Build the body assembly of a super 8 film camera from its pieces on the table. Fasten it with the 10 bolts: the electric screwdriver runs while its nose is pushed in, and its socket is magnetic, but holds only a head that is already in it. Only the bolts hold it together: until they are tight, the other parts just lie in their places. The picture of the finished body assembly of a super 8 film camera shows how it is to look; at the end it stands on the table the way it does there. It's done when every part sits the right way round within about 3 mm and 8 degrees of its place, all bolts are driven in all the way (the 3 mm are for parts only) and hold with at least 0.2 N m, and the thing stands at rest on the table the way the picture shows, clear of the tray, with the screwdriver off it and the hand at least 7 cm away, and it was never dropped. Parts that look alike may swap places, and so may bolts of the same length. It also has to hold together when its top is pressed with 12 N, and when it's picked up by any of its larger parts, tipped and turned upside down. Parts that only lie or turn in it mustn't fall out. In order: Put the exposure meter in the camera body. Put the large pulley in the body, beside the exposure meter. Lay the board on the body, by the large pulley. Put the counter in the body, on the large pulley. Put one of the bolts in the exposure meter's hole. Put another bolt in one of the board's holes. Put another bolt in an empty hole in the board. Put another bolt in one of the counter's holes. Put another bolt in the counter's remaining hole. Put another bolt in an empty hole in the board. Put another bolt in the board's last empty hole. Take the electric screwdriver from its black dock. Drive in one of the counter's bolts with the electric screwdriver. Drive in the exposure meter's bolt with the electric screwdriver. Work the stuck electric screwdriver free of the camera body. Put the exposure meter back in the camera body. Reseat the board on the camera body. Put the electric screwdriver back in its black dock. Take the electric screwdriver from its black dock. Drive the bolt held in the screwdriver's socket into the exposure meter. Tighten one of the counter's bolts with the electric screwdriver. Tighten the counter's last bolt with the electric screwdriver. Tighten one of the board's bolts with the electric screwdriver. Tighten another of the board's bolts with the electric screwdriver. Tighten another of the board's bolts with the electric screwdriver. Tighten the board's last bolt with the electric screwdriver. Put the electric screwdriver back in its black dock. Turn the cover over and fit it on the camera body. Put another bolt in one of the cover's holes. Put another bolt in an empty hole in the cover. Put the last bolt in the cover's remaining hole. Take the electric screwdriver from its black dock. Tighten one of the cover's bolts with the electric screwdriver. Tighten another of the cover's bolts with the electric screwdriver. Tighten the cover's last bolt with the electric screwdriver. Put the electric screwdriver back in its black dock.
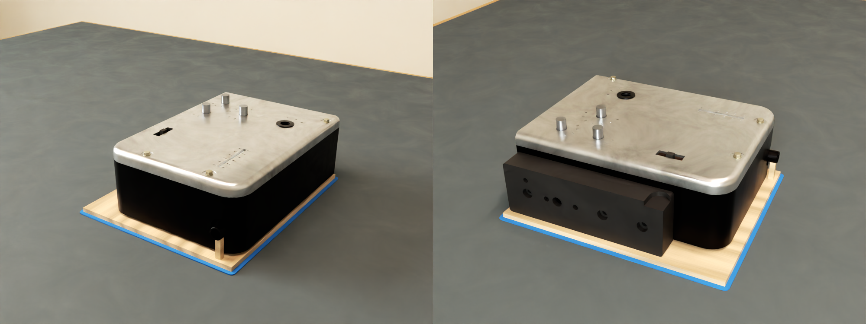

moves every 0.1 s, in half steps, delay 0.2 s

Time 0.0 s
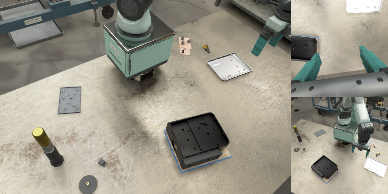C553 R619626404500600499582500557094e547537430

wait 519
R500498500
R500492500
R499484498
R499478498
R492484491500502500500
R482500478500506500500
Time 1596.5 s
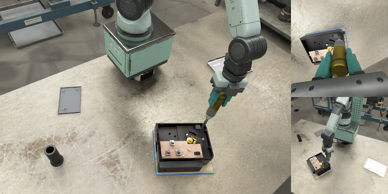C553 R573651358496600492600504505033e548541419

hold
hold
R501506502
R501500502
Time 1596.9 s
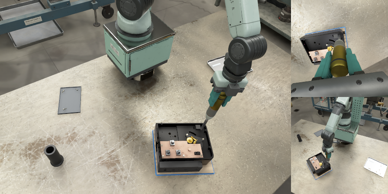C553 R573651358496600492600504506033e548541419

R501498502
R499498503
R501500502
R501500502
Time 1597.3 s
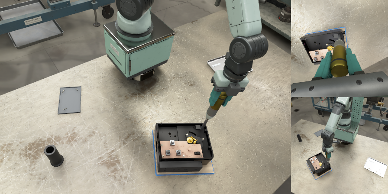C553 R573650358496600492600505506033e548541420

R501504502
R499508503
R499512503
R501512502
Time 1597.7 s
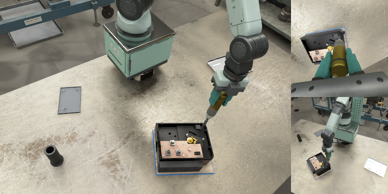C553 R573650358496600492600505505033e548541420

R501510502
hold
R499508503500500504500
hold
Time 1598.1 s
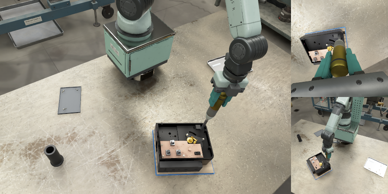C553 R574651358496600492600505506033e548541419

hold
R501508502
hold
hold
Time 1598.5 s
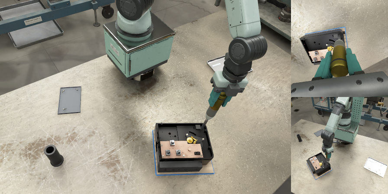C553 R573651358496600492600504506033e548541419

hold
hold
hold
hold
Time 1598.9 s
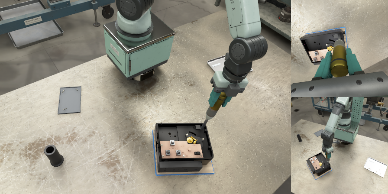C553 R573651358496600492600504506033e548541419

hold
hold
hold
hold
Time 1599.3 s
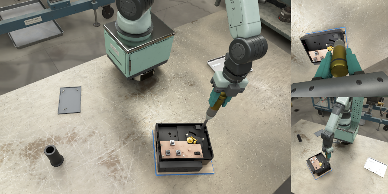C553 R573651358496600492600505506033e548541419

hold
hold
hold
hold
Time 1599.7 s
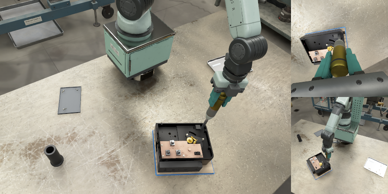C553 R573651358496600492600505506033e548541419

hold
hold
hold
hold
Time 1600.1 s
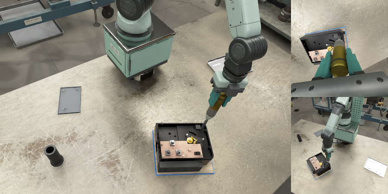C553 R573651358496600492600504506033e548541419

hold
hold
hold
hold
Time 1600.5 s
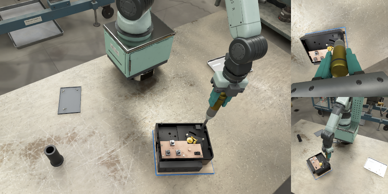C553 R573651358496600492600505506033e548541419

hold
hold
hold
hold
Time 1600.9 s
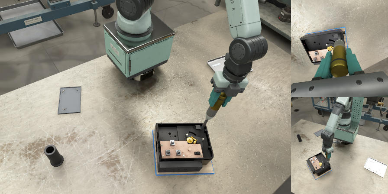C553 R573651358496600492600505506033e548541419

hold
hold
hold
hold
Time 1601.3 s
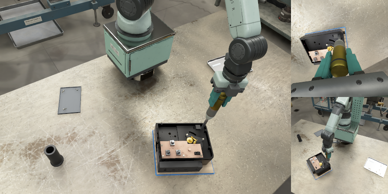C553 R573651358496600492600504506033e548541419

hold
hold
hold
hold
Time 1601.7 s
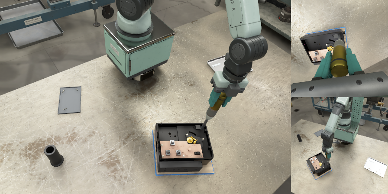C553 R573651358496600492600505506033e548541419

hold
hold
hold
hold
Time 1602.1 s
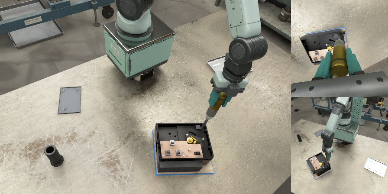C553 R573651358496600492600504506033e548541419

hold
hold
hold
hold
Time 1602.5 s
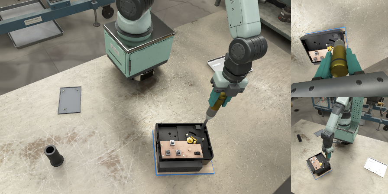C553 R573651358496600492600504506033e548541419

hold
hold
hold
hold
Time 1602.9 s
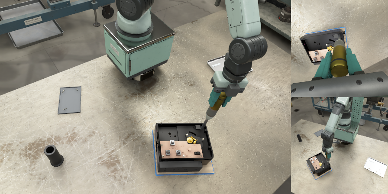C553 R573651358496600492600505506033e548541419

hold
hold
hold
hold
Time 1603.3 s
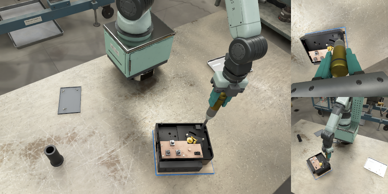C553 R573651358496600492600505506033e548541419

hold
R499506503500500504500
R497502502501500502500
R496498500
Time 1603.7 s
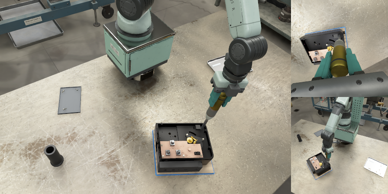C553 R573651358496600492600504506033e548541419

R496496500502500499500
hold
hold
hold
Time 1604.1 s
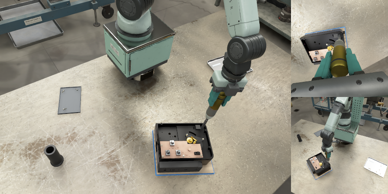C553 R572650358498600492600503506033e546540419

hold
hold
hold
hold
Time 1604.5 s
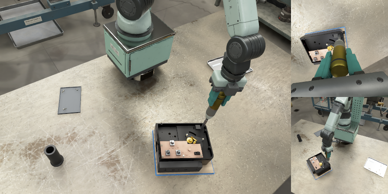C553 R572650358498600492600502506033e546540419

hold
hold
hold
hold
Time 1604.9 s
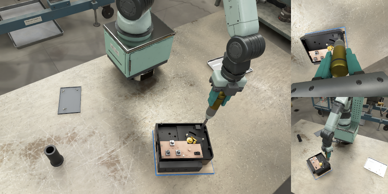C553 R572650358498600492600502506033e546540419

R498500501
R498500501500500500500
R498500501
hold
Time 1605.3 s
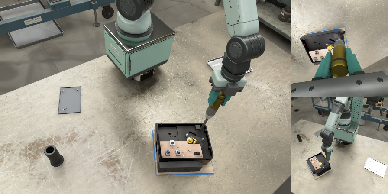C553 R572650358498600492600502506033e546540419

hold
hold
hold
hold
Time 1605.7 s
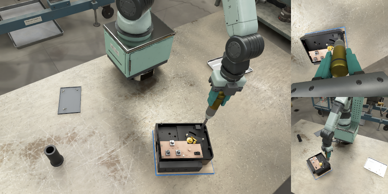C553 R572650358499600492600502506033e546540419

hold
hold
hold
hold
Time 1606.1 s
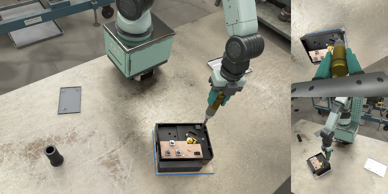C553 R572650358499600492600502506033e545540419

hold
hold
R498500501500500500500
R498500501499500498500
